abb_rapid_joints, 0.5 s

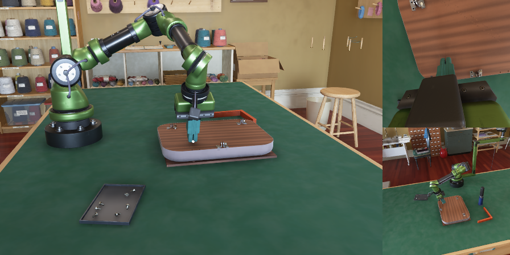R joints -7 62 -73 98 30 110 151, 341 -212 61, -1 33 -95, 100 1 0, 2. Camera 200 -1078 375, 15 94 -32, 99 -16 -1
MoveAbsJ [-7.4,62.1,-73.4,98.5,29.9,110.0,151.2], vmax, fine, tool0;
g_MoveTo 2.0;

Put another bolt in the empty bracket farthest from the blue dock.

MoveAbsJ [-7.3,62.6,-73.1,98.6,30.6,109.5,150.9], vmax, fine, tool0;
g_MoveTo 13.9;
